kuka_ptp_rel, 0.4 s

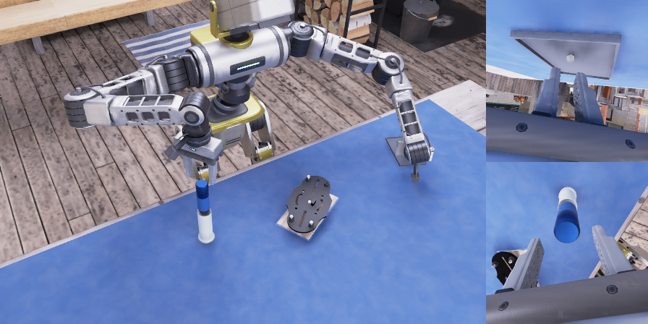R joints 115 68 -99 119 -75 98 107, 361 -277 1013, 0 0 -100, -82 -57 0, 58. L joints 74 48 -105 66 68 -109 -25, 385 486 796, -55 57 -61, -72 -69 0, 17. Torso joints 369. Base. Camera 1171 -601 1854, -65 36 -68, 48 88 0

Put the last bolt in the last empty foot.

L: PTP_REL {A1 -2.08, A2 -2.75, A3 0.76, A4 -6.02, A5 1.15, A6 1.00, A7 -0.09}
